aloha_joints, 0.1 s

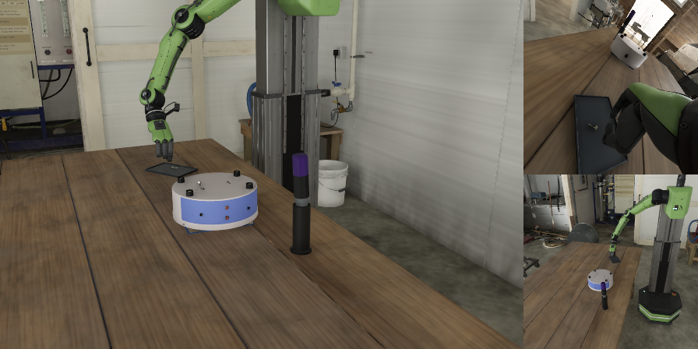R joints -48 45 48 35 52, 42 -559 33, 2 1 -100, 99 -15 2, 4, tips 18 33 107, 18 60 108, 6 43 74, -10 40 66. Torso joints 867. Base. Camera 1601 -1093 508, -83 47 -31, 50 87 -1
[-0.829, 0.788, 0.844, 0.614, 0.907, 0.04, 0.018, 0.033, 0.107, 0.018, 0.060, 0.108, 0.006, 0.043, 0.074, -0.010, 0.040, 0.066, 0.867, 0.000, 0.000, 0.000]

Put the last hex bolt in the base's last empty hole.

[-0.827, 0.778, 0.842, 0.638, 0.813, 0.04, 0.018, 0.033, 0.106, 0.018, 0.060, 0.108, 0.006, 0.043, 0.074, -0.010, 0.040, 0.066, 0.867, 0.000, 0.000, 0.000]
